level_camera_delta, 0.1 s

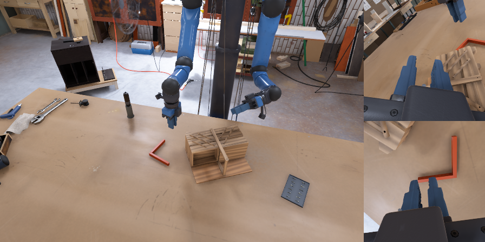R -55 737 802, 0 100 0, -53 0 -85, 15. L 248 658 807, -89 16 -42, -24 63 74, 26. Base. Camera 948, -1 67 75, 100 1 0

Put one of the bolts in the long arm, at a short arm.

R500500500 L504495495510486508500 B500500500
